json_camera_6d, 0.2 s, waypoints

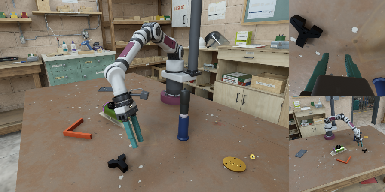R -24 159 606, 30 94 12, 41 -25 88, 34. Camera 408, -3 -94 -35
{"arm": {"position": [-0.024, 0.159, 0.606], "rotation": [-0.859, 0.215, 0.464, 0.411, -0.247, 0.877], "gripper": 0.034}}

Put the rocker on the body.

{"arm": {"position": [-0.047, 0.166, 0.576], "rotation": [-0.684, 0.306, 0.663, 0.632, -0.207, 0.747], "gripper": 0.034}}
